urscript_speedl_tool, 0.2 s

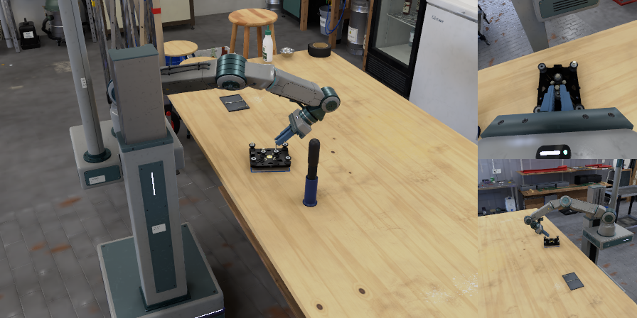R 131 909 1545, -72 69 -4, -6 -1 100, 11. Base. Camera 1006, -1 54 84, 100 1 0

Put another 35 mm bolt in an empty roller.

speedl(in_tool([-0.006, 0.002, 0.001, 0.00, 0.00, 0.00]), a=5)
rq_move(255)
set_base([0.000, 0.000, 0.00])
